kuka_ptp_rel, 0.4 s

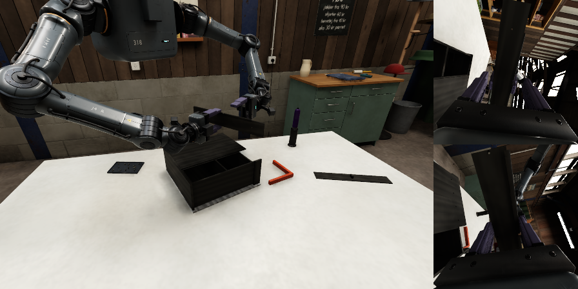R joints 45 47 -87 97 -3 41 135, 411 -9 303, -1 100 0, 0 0 100, 53. L joints 60 49 -103 93 7 44 -34, 456 49 309, 0 -100 -7, 0 -7 100, 72. Torso joints 567. Base. Camera 866 -586 581, -55 69 -46, 79 61 -2

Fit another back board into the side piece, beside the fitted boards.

R: PTP_REL {A1 0.05, A2 0.13, A3 0.05, A4 0.22, A5 -0.05, A6 -0.09, A7 0.08}
R: GRIP(42.1)
L: PTP_REL {A1 0.16, A2 -1.30, A3 -0.34, A4 -0.13, A5 0.47, A6 -1.14, A7 0.34}
SET_torso({t1 -1.2})
